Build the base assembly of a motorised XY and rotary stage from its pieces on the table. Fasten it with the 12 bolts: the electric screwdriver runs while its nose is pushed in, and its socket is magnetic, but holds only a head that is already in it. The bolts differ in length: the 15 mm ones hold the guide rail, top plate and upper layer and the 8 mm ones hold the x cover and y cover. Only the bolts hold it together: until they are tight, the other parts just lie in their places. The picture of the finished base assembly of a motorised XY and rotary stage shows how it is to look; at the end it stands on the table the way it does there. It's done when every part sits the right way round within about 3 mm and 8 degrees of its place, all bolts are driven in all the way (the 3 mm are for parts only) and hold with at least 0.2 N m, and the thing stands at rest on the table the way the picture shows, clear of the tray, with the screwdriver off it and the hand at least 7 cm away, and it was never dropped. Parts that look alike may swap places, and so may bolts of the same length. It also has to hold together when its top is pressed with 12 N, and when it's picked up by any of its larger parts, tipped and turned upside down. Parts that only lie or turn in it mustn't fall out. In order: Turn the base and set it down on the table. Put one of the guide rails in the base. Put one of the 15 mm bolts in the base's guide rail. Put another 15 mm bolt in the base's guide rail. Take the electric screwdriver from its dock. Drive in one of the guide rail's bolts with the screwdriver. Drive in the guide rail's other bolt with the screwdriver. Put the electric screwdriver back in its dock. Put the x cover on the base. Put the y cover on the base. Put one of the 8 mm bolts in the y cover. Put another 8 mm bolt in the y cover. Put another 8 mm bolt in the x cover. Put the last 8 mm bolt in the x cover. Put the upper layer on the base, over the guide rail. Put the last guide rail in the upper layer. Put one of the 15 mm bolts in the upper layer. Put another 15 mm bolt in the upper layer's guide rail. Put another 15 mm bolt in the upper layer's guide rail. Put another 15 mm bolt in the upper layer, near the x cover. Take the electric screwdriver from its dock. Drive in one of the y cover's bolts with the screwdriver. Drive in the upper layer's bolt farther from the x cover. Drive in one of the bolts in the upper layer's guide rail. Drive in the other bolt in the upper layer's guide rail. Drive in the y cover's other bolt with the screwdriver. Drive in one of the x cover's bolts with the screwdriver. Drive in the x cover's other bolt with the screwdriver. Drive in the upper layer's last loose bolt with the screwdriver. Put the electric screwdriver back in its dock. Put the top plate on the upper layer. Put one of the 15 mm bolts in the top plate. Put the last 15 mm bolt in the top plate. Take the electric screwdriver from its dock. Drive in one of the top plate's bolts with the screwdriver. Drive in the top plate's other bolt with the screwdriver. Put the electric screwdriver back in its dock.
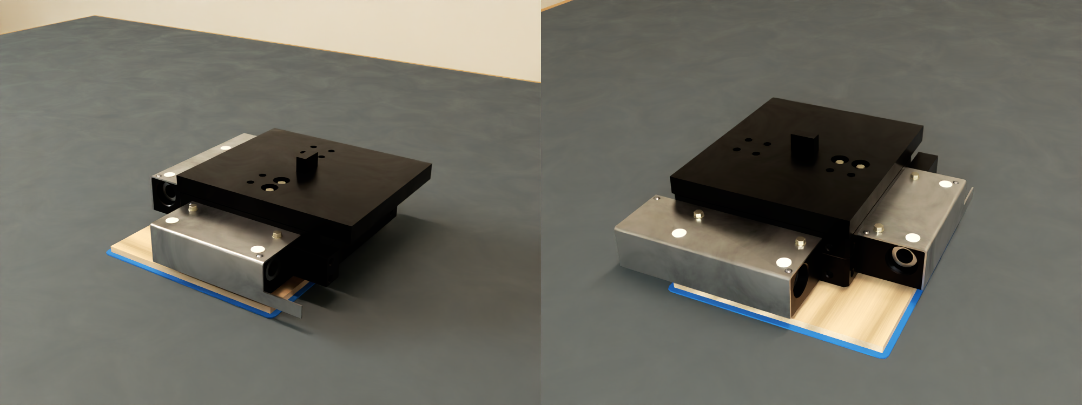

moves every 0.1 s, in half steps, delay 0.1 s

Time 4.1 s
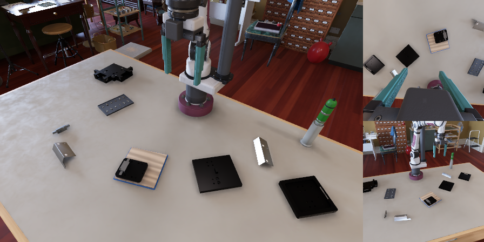C543 R501570367499600500420499560080

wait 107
R500500500500500500460
R493512498502498499500
R482528495502494501500
R468550491504490501500
R456570486506488500500
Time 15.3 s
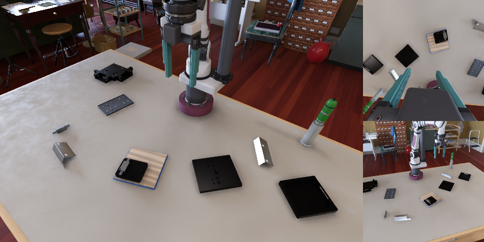C543 R499574366499600502418498558050

R447584483508484500500
R443590484506484500500
R443592486504484499500
R445592485502484499500
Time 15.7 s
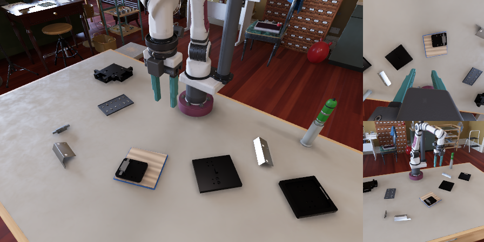C543 R487592363500600507412496548040

R443590486500484500500
R441588487498486499500
R441590485496486499500
R440592483496486501500
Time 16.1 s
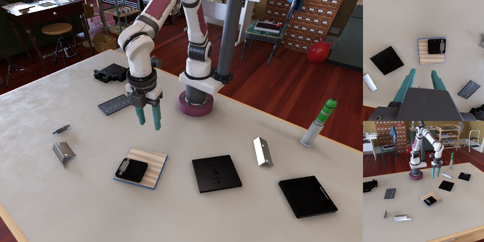C543 R475612360501600508408498538040

R442592482494486502500
R445592483492486500500
R445588485490486503500
R448580487490488503500
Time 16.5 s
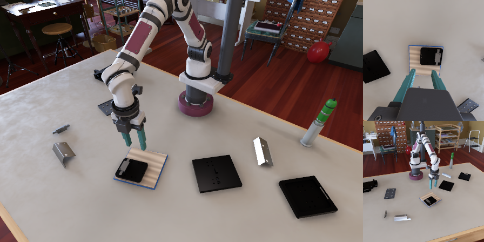C543 R463632357501600505404500528040

R459562490492492502500
R474542491495494504500
R486522494
hold
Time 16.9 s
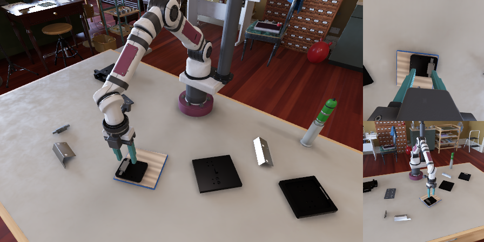C543 R456644355500600501403500522040

hold
R500500500498500501500
hold
hold
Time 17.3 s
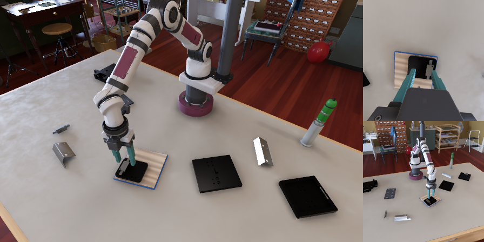C543 R455644355499600500403499522040

hold
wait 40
R497506503
R490520509500502500500
R486534517500504500500
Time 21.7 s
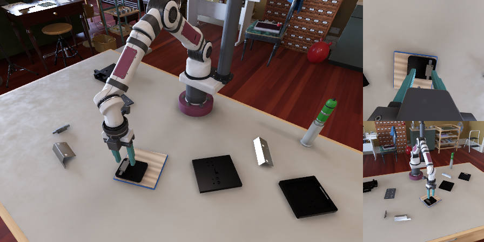C543 R454646355499600500403499523040

R481544520500506500500
R483544520
R489534512501502502500
R495524504
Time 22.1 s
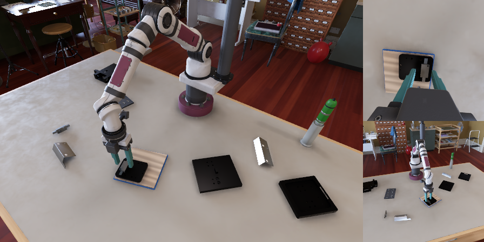C543 R451655359499600500403499526040

R498520501
R501514502
R500506500500500500500
hold
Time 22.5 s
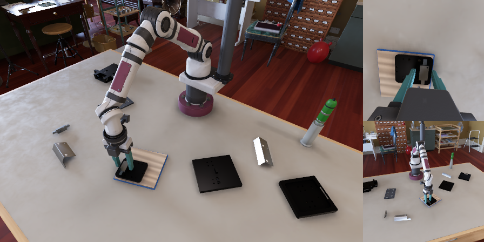C543 R451658359499600500403499526040

hold
R498500501500500500460
hold
R500500500
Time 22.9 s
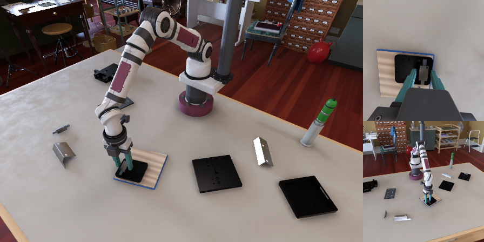C543 R451658359499600501403499526022

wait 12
R500498500
R500488500
R501478498500498500500
R503478497500490500500
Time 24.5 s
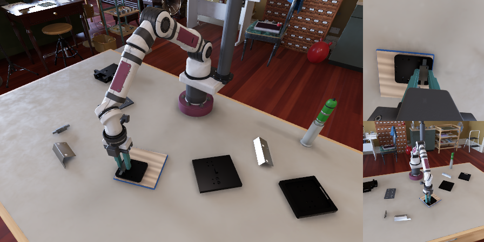C543 R451656359499600500403499526022

R504484499500482500500
R506490498499474498500
R506496498501468498500
R506498498499466498500
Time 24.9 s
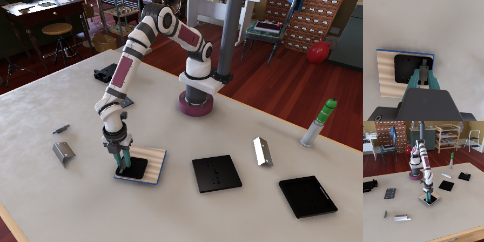C543 R452654359499600500401499511022

R508498498500466500500
R508498498500468500500
R506500498499468498500
R506498498499466498500
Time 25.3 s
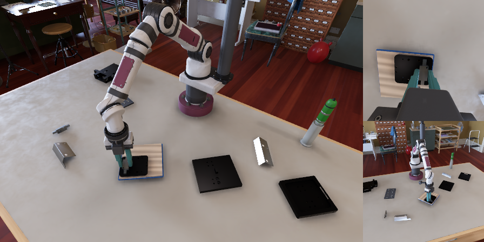C543 R453654358498600500402498482022

R508498498501466498500
R508498498502466499500
R508498498500466500500
R508498498499468498500
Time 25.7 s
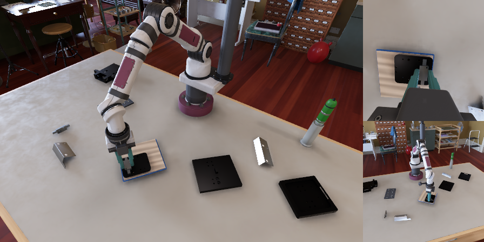C543 R455654357498600500410498457022

R508498498499468498500
R508498498500466500500
R508498498500466500500
R508498498502466499500
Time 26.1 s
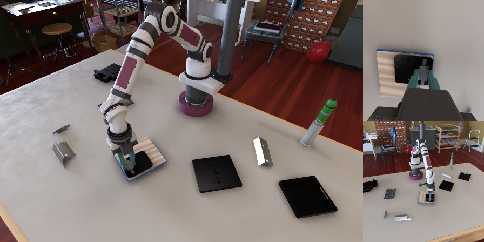C543 R456654357499600499423498436022

R506498498502466499500
R506498498499466498500
R508498498499468498500
R506500498502470499500
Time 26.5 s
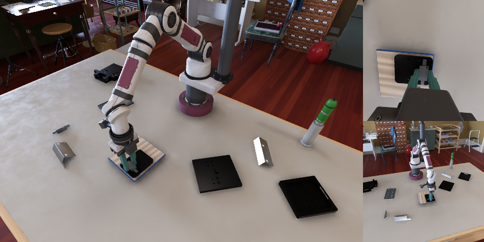C543 R458654356499600499440498420022

R504502499502472499500
R504508499500482500500
R502514499500492500500
R502516499
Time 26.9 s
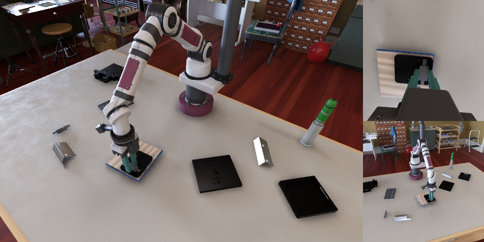C543 R459656355499600499454499411022

R500514500
hold
hold
hold
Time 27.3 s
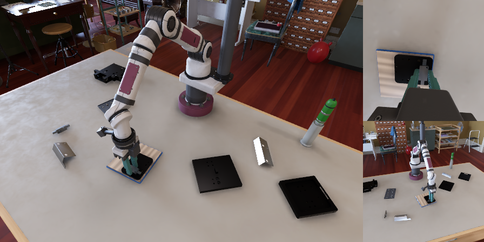C543 R459658355499600499454499411022

hold
R500502500500500500519
hold
hold
hold
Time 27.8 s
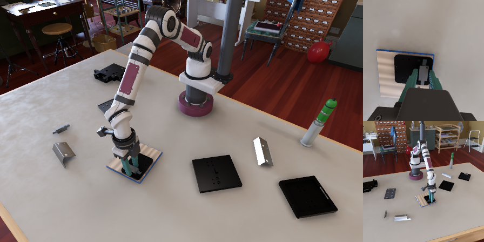C543 R459658355499600499454499411041

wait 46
R500498500
R499486502
R495470506500502500524
R477470526502514499500
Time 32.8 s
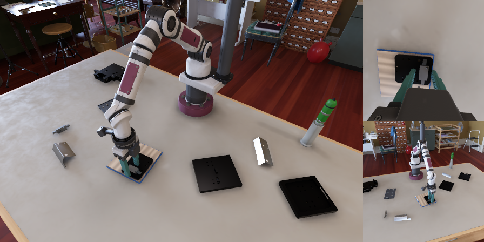C543 R458656356499600499454499411041

R451480551504530499500
R433488569504540499500
R428494579504544499500
R430496584506546498500
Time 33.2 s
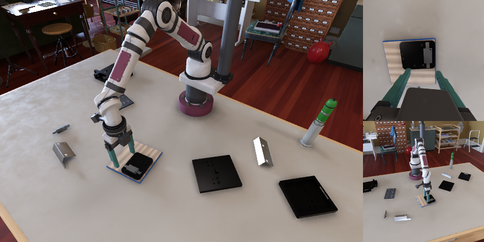C543 R446652370501600500432501426065

R432496586506546498500
R435498587504546499500
R439498588504546499500
R442498591504546499500
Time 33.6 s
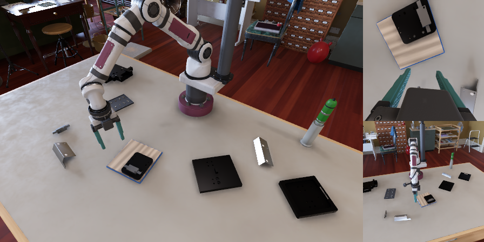C543 R433651386503600502414503450065

R445498592506546500500
R449498599506546500500
R454496604504546499500
R459496605504548499500
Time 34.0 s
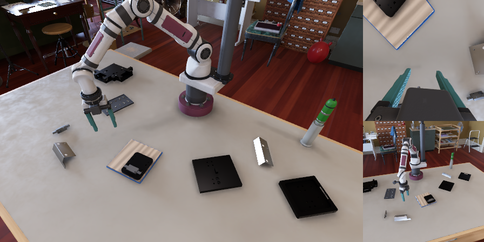C543 R422650407505600502402505481065

R461496606504548501500
R468498606504546501500
R472500607504546501500
R474500606504546501500
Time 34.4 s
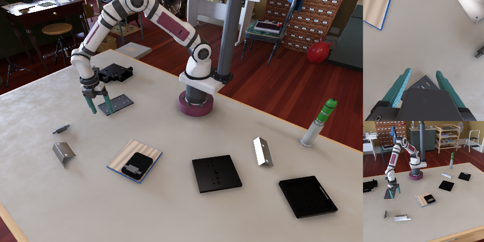C543 R415650429506600501402506516065

R475498610502546501500
R480496611502546501500
R483496610504546501500
R491496607504546501500
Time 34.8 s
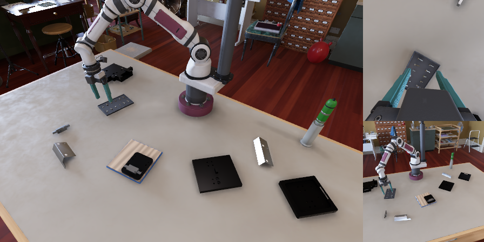C543 R411649453506600500413506548065

R497496607504546501500
R500496609502544501500
R500496611503544503500
R505496611505544503500
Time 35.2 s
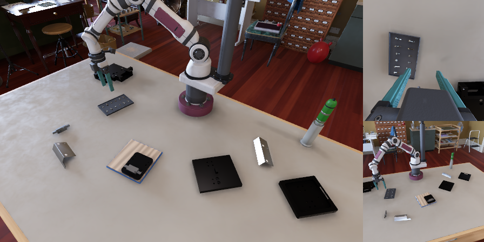C543 R410648476506600498433505574065

R511498612505544503500
R516500612505544503500
R519500611505544503500
R525500608505544503500
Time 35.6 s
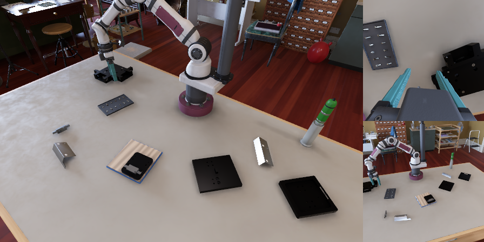C543 R413648499503600499461502592065

R528498606503544503500
R531496599503542503500
R532496591505540503500
R525498574504530501500
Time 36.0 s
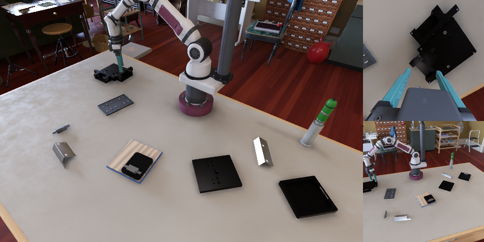C543 R420647521501600499491501600065

R518500551502520501500
R510500526502512501500
R503500510
hold
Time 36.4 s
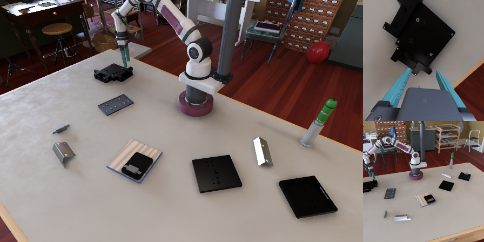C543 R423647530500600501505499600065

hold
hold
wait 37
R500508500
R497524497499498498500
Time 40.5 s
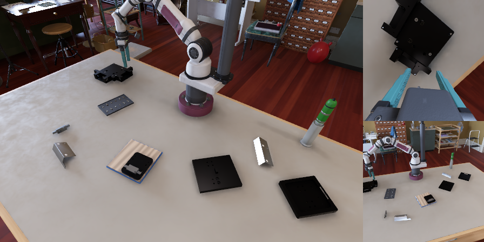C543 R423647530500600501505499600065

R496538495499496498500
R496544495500496500500
R498542494500496500500
R499534496
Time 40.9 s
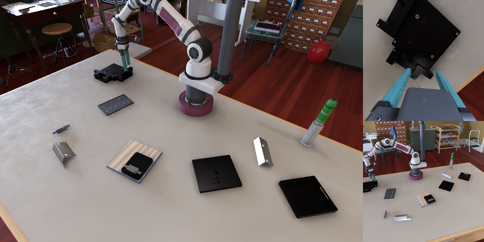C543 R423656529501600501502499600065

R499524498
R500520500
R500514500
R500506500
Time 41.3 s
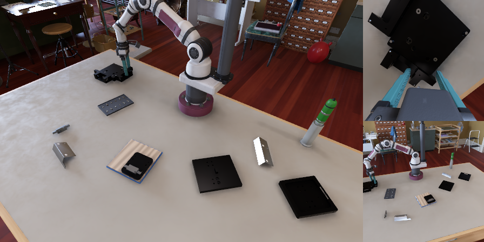C543 R423660529501600501501499600065

R500502500
hold
R500500500500500500460
R500500500500500500460
R500500500500500500460
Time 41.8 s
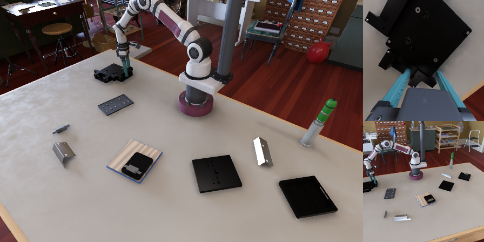C543 R423661529501600501501499600062

R500500500500500500460
R500500500500500500490
R500500500500500500490
R500500500500500500490
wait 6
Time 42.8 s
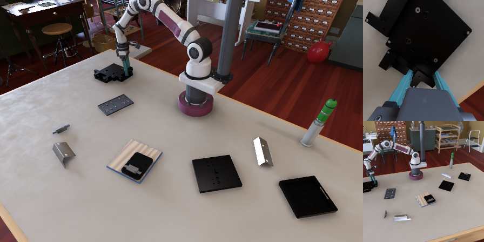C543 R423661529501600500502499600050

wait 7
R500500500
hold
hold
hold
hold
R500498500
R498484501
R498468499501498502500
R495462483499488504500
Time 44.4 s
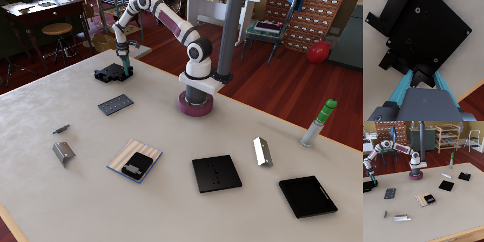C543 R423659528503600501501499600051

R495462464499478504500
R497474451499470502500
R498486444497466505500
R498492440497466505500
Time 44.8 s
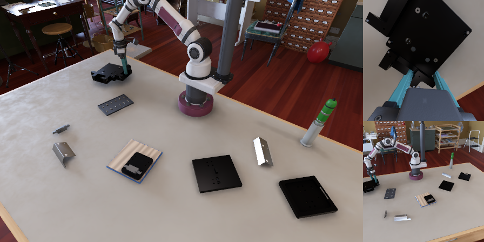C543 R423654519502600502479499598051

R498490438497466503500
R498490438497466503500
R497490436497466505500
R497490436497466503500
